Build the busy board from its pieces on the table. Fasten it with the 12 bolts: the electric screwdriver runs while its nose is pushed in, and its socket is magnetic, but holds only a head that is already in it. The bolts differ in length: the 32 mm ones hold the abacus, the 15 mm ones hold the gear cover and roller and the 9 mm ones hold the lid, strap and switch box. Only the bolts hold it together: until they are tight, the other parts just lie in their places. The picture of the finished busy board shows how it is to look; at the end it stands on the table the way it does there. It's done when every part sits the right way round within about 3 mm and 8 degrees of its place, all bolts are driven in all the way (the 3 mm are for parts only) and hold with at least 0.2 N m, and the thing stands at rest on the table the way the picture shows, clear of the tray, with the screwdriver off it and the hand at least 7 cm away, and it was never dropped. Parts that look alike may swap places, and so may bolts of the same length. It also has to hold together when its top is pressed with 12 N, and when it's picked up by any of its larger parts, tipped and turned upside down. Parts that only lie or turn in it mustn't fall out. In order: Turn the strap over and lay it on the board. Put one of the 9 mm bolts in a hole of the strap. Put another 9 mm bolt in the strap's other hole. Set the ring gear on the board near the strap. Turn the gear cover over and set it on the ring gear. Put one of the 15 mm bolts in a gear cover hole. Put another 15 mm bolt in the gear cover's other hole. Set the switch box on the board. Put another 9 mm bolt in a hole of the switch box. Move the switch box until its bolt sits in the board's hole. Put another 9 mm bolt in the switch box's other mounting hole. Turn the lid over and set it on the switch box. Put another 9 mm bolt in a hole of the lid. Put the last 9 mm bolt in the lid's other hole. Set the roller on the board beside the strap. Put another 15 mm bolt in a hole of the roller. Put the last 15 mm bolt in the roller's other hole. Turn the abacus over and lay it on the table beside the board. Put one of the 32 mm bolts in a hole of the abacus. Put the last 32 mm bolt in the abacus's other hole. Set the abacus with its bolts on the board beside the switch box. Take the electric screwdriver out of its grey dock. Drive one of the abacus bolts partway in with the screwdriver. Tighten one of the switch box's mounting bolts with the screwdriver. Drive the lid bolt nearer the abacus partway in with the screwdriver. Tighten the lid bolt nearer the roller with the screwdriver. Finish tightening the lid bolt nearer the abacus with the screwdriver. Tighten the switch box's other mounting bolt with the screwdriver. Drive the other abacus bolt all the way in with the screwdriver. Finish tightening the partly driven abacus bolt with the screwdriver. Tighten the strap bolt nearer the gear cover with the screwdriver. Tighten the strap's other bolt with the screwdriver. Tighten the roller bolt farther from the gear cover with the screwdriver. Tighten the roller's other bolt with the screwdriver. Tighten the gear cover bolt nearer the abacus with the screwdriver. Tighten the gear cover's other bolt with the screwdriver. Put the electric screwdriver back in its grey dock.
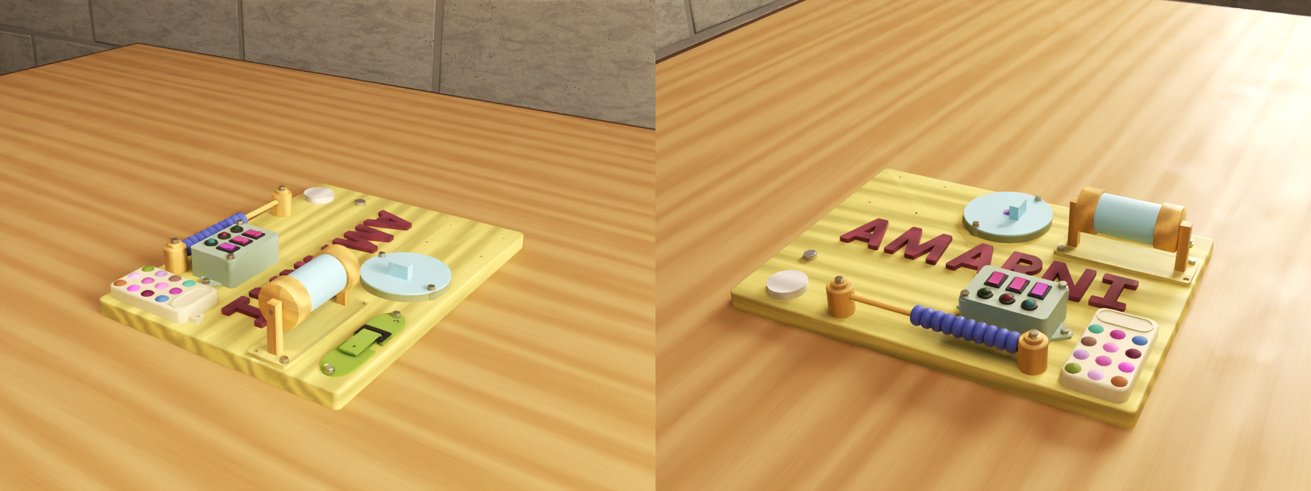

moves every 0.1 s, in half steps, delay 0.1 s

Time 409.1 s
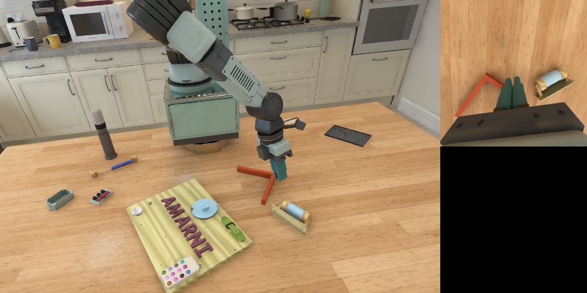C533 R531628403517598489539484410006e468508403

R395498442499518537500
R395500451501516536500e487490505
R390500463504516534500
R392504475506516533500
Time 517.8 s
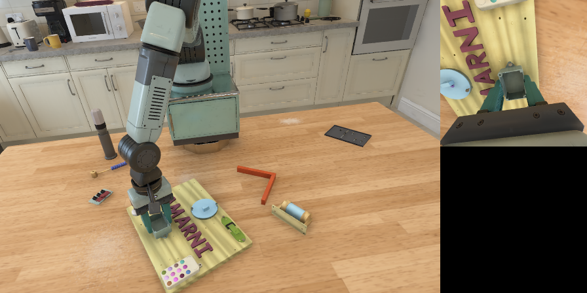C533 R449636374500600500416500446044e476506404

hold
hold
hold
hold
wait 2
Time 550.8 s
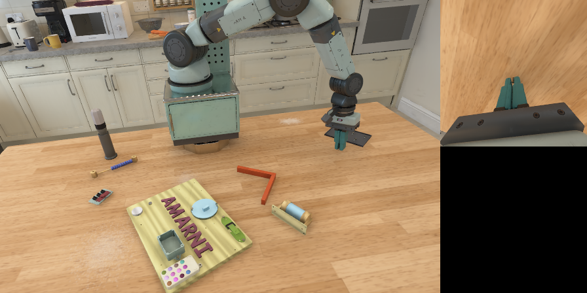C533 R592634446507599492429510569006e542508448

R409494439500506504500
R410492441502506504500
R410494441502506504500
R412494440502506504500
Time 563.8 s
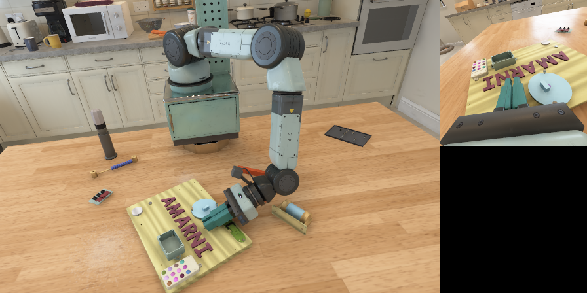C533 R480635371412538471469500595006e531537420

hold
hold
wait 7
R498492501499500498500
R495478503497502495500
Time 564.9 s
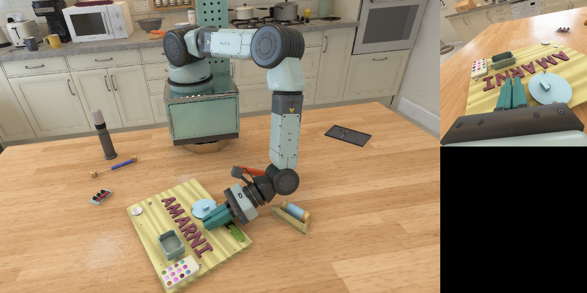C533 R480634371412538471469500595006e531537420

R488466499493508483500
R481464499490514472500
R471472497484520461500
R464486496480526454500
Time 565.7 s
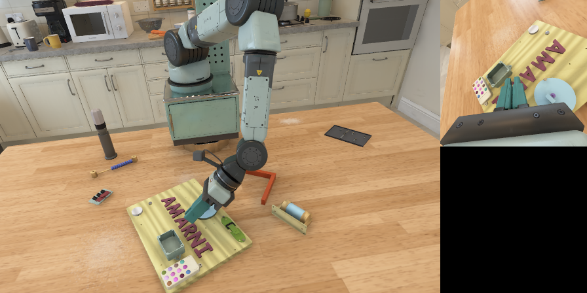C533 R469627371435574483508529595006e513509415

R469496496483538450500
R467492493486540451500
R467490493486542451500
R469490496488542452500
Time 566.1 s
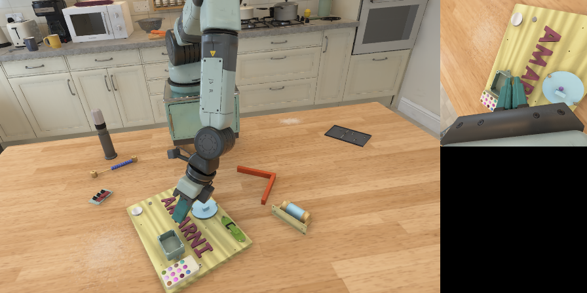C533 R462626370460591488545530584006e491498411

R467494497491542453500
R468496494491544453500
R472498494493540456500
R475498495496534462500
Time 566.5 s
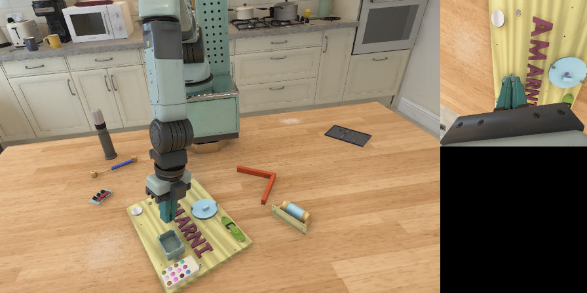C533 R456625369488599490575516564006e462493411

R485500497498524474500
R489500497500518482500
R495500498499510489500
hold
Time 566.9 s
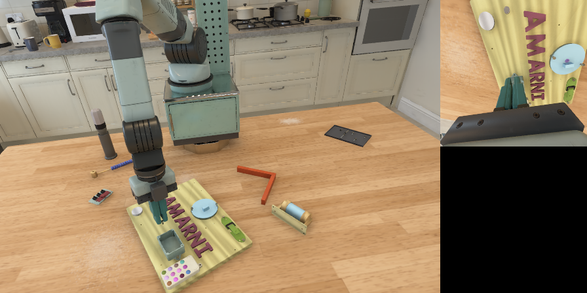C533 R453624368501599489585505553006e447494413

hold
hold
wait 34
R500502500
R500508500
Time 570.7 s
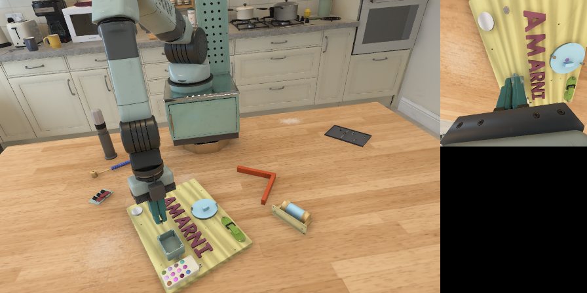C533 R453625368501599489585505553006e447494413

R500512500
R498512501
R498512501
R500512500
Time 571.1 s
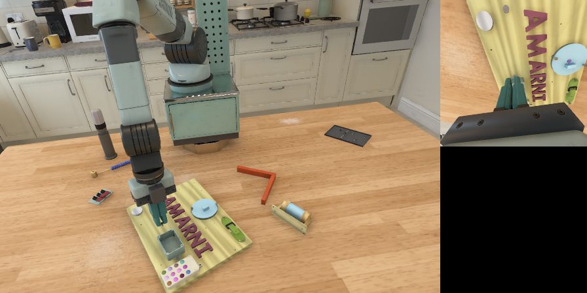C533 R453627368501599489585505553006e447496412

R503514501
R503512501
R500512500
R499510498
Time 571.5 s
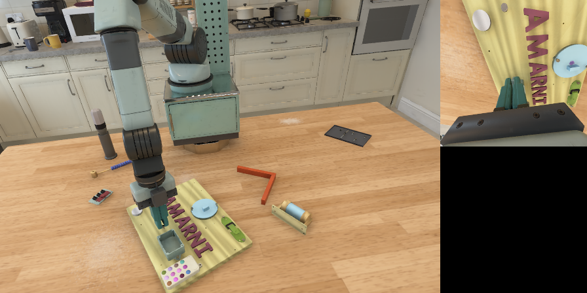C533 R453630369501599489585505553006e447498411

R499510498
R500510500
R498512501
R498512501
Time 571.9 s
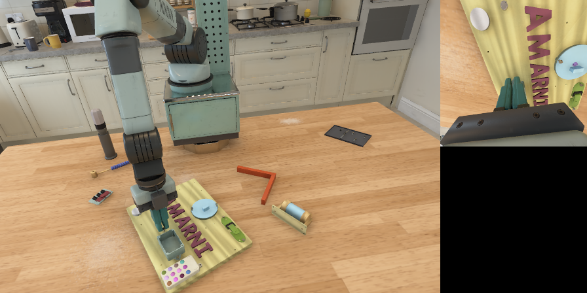C533 R453632369501599489585505553006e447500410

R498512501
R500512500
R500512500
R500512500
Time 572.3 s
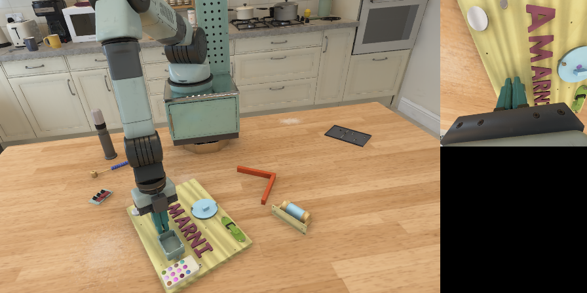C533 R453634368501599489585505553006e448502408

R501510502
R503508501
R500508500
R499506498
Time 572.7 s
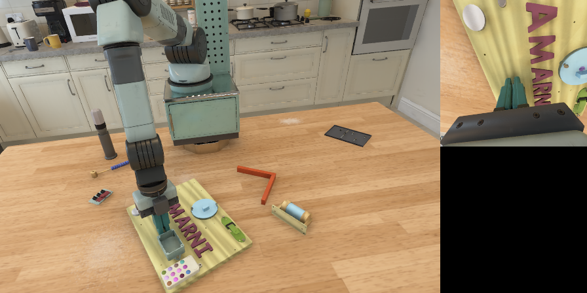C533 R453636369501599489585505553006e448503408

R500500500
hold
R500500500
hold
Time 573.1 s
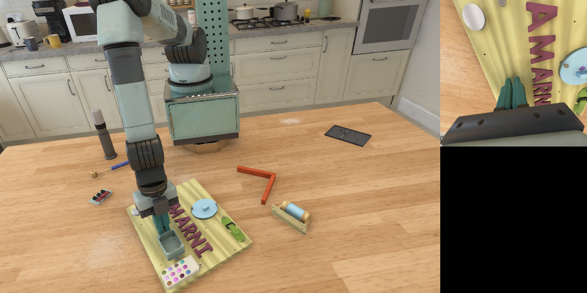C533 R453636369501599489585505553006e448503408

hold
hold
hold
hold
hold
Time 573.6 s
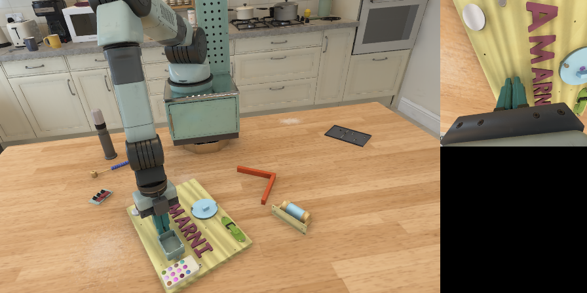C533 R453636369501599489585505553006e448503408

R497500499
R497502499
hold
hold
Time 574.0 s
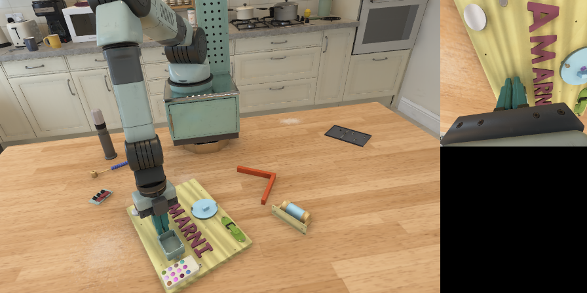C533 R453636368501599489585505553006e448503408

R499502498
R501502497
hold
R503502501
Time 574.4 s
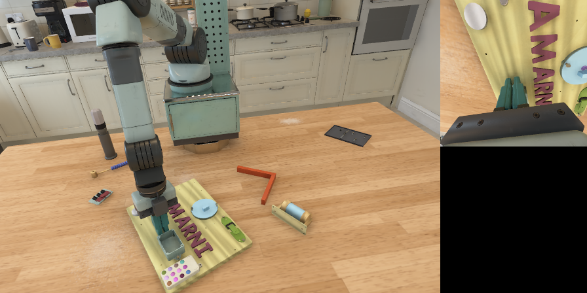C533 R453636368501599489585505553006e448503408

R504502503
hold
hold
R498500501
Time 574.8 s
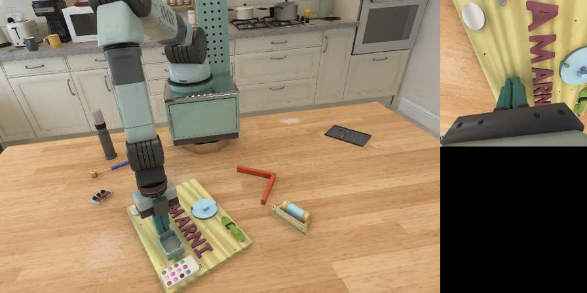C533 R453636368501599489585505553006e448503407

hold
hold
hold
hold
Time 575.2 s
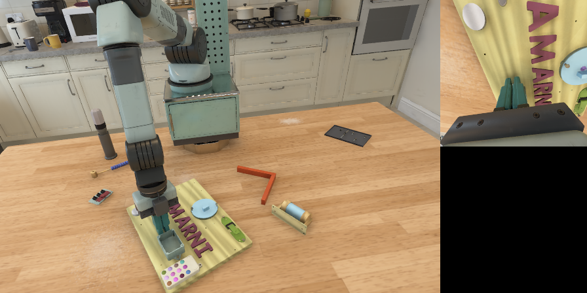C533 R453636368501599489585505553006e448503408

hold
hold
hold
hold
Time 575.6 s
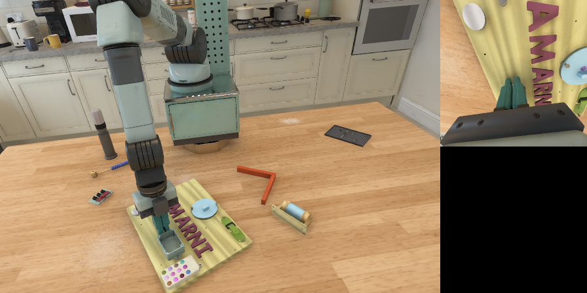C533 R453636368501599489585505553006e448503408

hold
hold
R500500500
hold
R500502500
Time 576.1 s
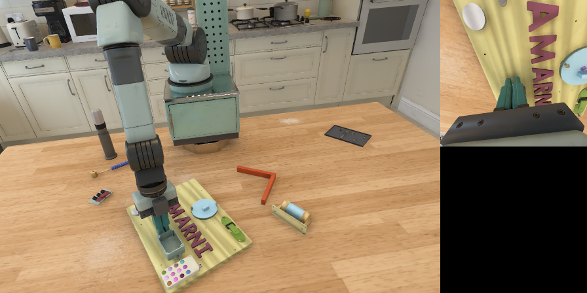C533 R453636368501599489585505553006e448503408

R500504500
R500504500
R500504500
hold
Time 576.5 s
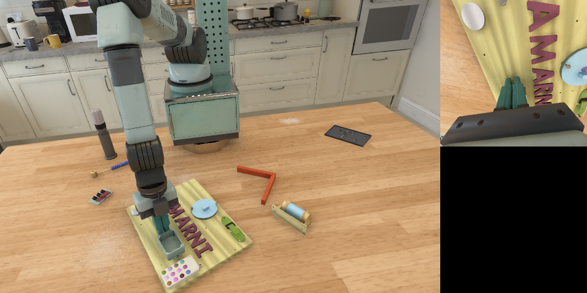C533 R453637368501599489585505553006e448504407

hold
hold
hold
hold
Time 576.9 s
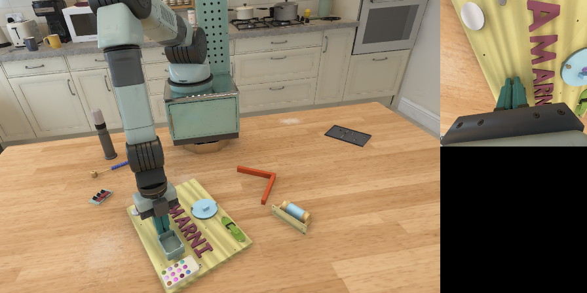C533 R453637368501599489585505553006e448504407

hold
hold
R500500500500500500515
R500500500500500500506
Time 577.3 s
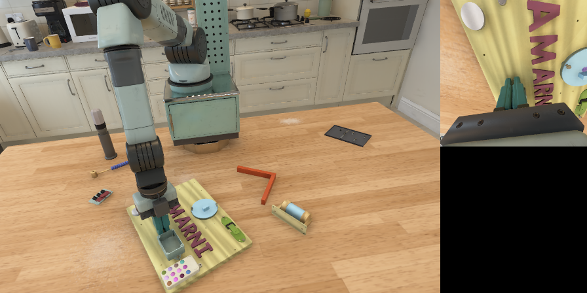C533 R453637368501599489585505553006e448504407

hold
hold
hold
hold
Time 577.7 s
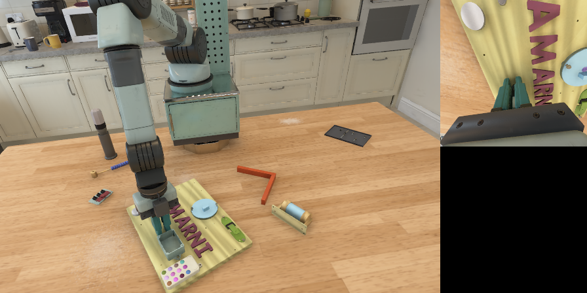C533 R453637368501599489585505553012e448504407

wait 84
R498496501
R496484502
R490474507499504498500
R474472520495512498500
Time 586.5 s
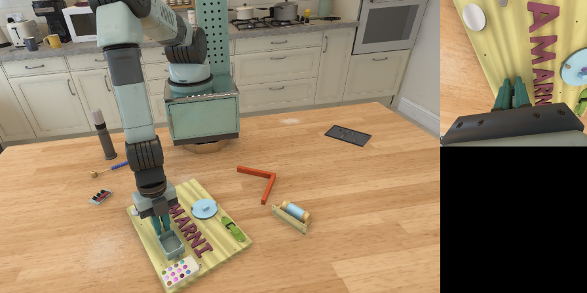C533 R453635369501599489585505553012e447501409

R454480537491522496506
R435490552488532495500
R421498561486538494516
R419500569484540495500
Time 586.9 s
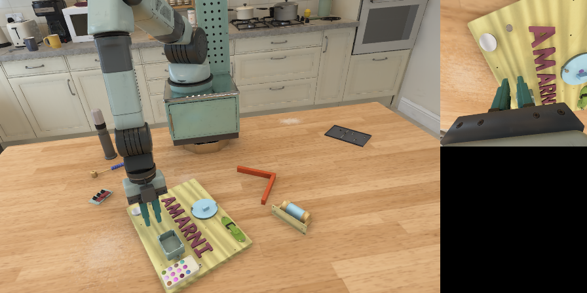C533 R442632377502598482593505537025e441496414

R420500571484540495521
R421498569485540497500
R420496567485542497523
R420498567485542497500
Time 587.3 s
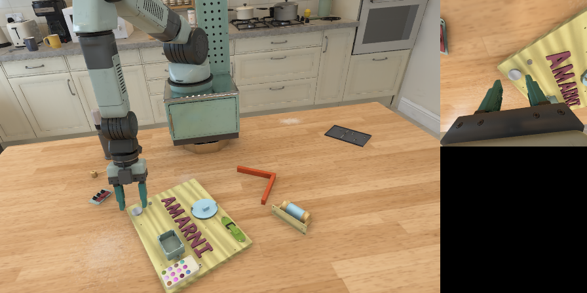C533 R426631391498596470600505508057e430494421

R420500567484544495505
R418500568484544495500
R419500565485542497500
R426506557486538498500
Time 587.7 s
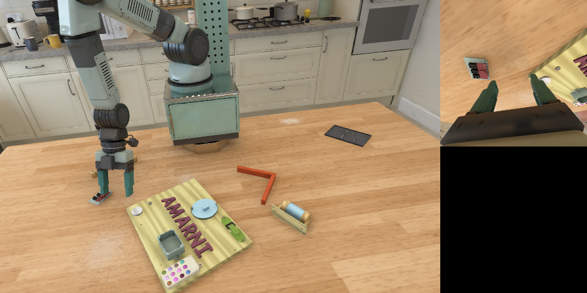C533 R409631405490592461597500476069e415496431

R440512545488532499500
R457514534491524500500
R474510520494514501500
R488506511
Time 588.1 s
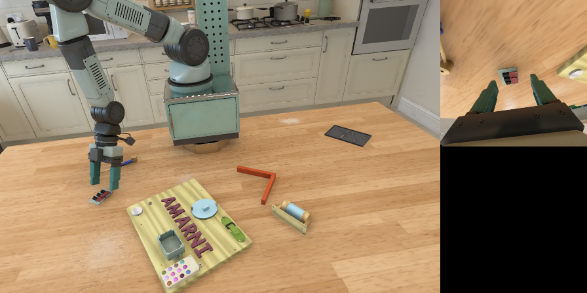C533 R398633414482589457590497457069e407500436

R497502504500502500500
hold
hold
hold
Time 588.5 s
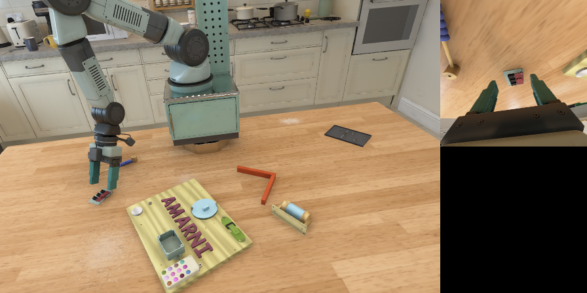C533 R397634415481588457590497455069e406500436

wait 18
R500500500500500500492
R500506500
R502514499500500500488
R502520499
R500522500
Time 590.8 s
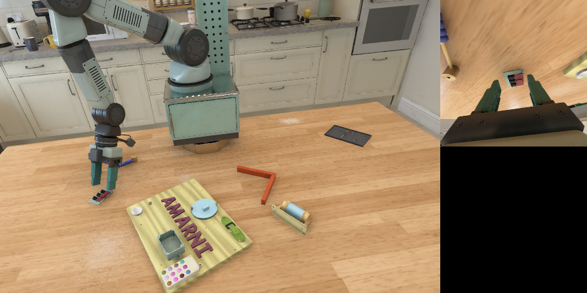C533 R397635414482588457590497456057e405503435

R499518498
R501514497
R501508497
R501504497
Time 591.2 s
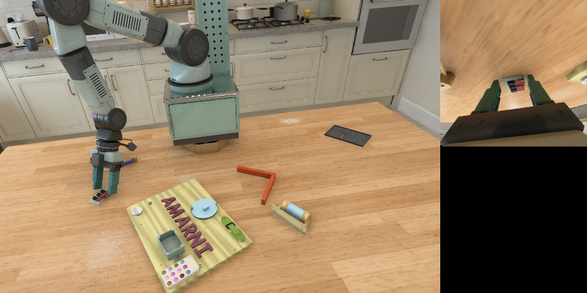C533 R397639414481588457590497456057e405506433

hold
R500500500500500500483
hold
hold
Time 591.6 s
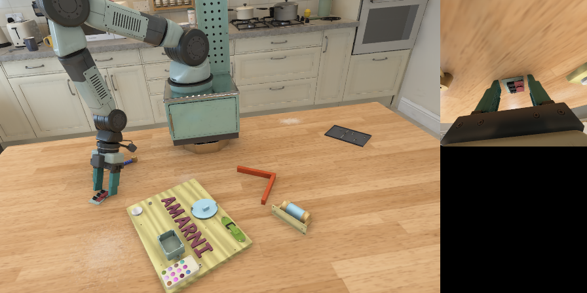C533 R397639414481588457590497456047e405506433

hold
hold
R500500500500500500495
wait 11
R500494500
R500482500
R502470499504498503500
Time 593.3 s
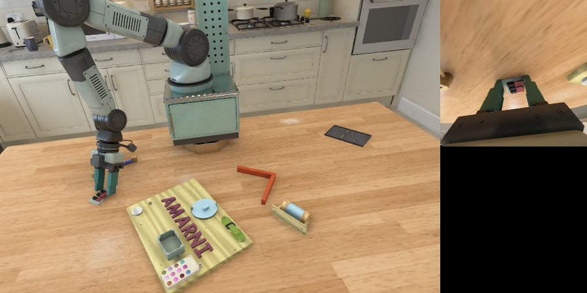C533 R397639414481588457590497456044e405504434

R504462495511494503500
R506466490521490505500
R506478486531486507500
R507488483533484507500
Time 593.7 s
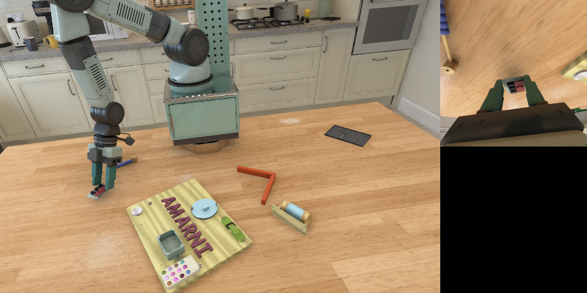C533 R398632413481592465592504460044e415496430

R505492484536484508500
R503492485536484508500
R505492484535484507500
R507490483535484507500
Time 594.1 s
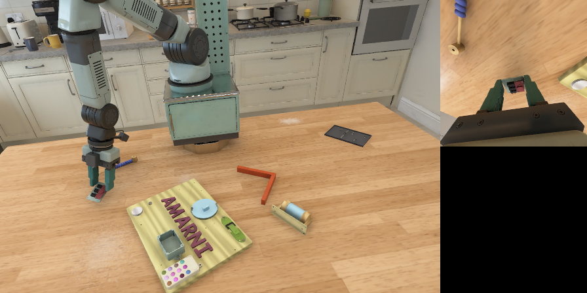C533 R399630409479597487595517474044e431493421

R508490485537482506500
R506490486537484506500
R505490484535484507500
R507490483535484507500
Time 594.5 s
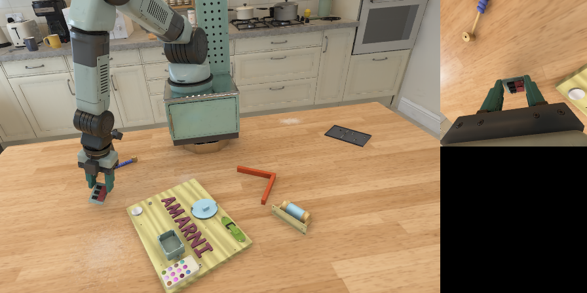C533 R401628406475597509596525491044e443496414

R507492483537482506500
R507494483536484504500
R507494483536484504500
R505494484538484503500
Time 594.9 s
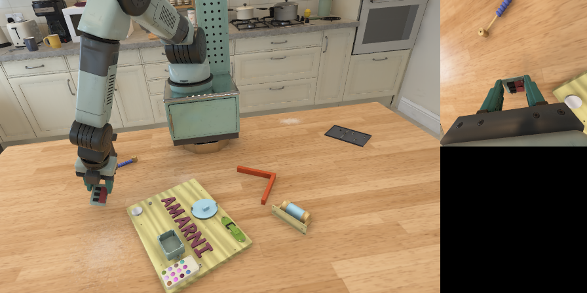C533 R402626403470591530595529509044e451502408

R504494482538484503500
R506494481538486503500
R506492481537486501500
R504492482537488501500
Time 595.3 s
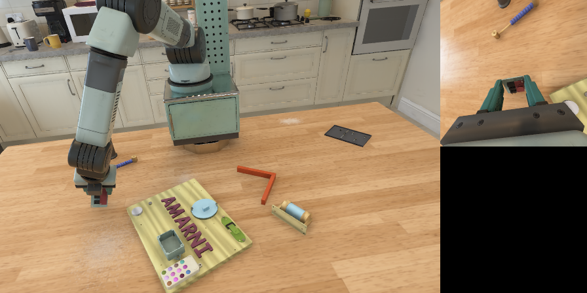C533 R403625399464579549593525527044e454511403

R502494483537488501500
R503496485538488503500
R502498483537488501500
R504500482538488500500
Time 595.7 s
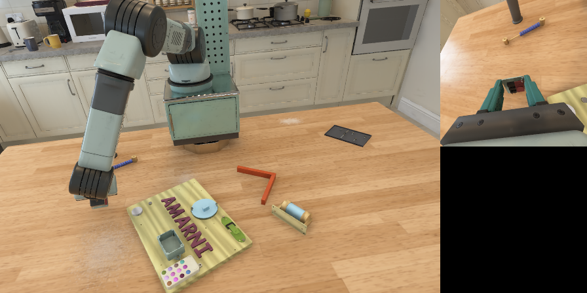C533 R404623395458564565590517541044e456523398

R506502481538490500500
R507506483537490501500
R507510483532492501500
R505514484525494500500
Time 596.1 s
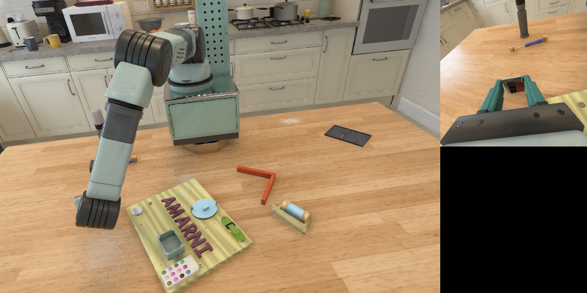C533 R405624392453545576586505550044e458538395

R502520490516498501500
R501522493
R506522490
R513518482500498500500
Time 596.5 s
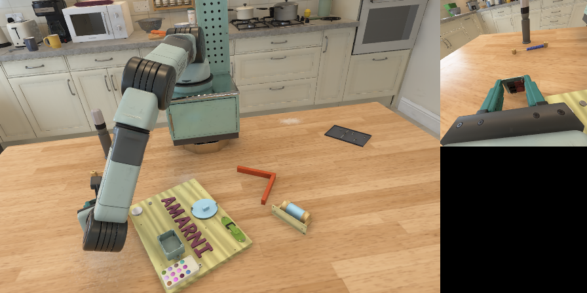C533 R406628389452537579586500552044e457548395

R516514474
R518510470496500497500
R517512473487500493500
R513512477480500488500
